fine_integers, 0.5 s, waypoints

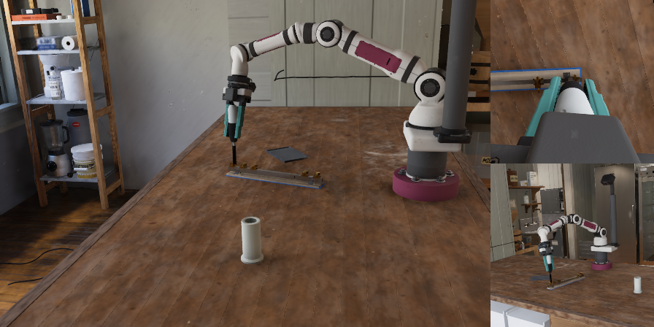R 556 -81 133, 12 25 -96, 91 -41 0, 30. Camera 206 1356 516, 20 -93 -31, -98 -20 -4
55648,-8129,13348,-24932,-16169,-3533,3015

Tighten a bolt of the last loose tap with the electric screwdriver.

55599,-8200,14780,-24954,-16169,-3412,0
